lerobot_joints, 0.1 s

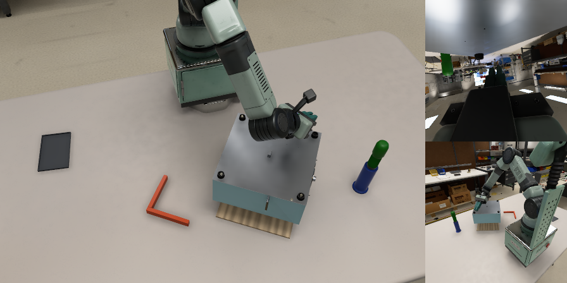R joints 13 47 24 103 40 63 42, 401 178 244, -38 75 -54, -89 -46 0, 5. Camera 1046 -285 1085, -60 17 -78, 27 96 0
{"j1.pos": 13.0, "j2.pos": 46.8, "j3.pos": 24.4, "j4.pos": 103.1, "j5.pos": 39.9, "j6.pos": 62.9, "j7.pos": 42.1, "grip.pos": 5}

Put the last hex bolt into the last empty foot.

{"j1.pos": 11.8, "j2.pos": 48.4, "j3.pos": 24.1, "j4.pos": 100.1, "j5.pos": 39.7, "j6.pos": 63.5, "j7.pos": 43.3, "grip.pos": 0}
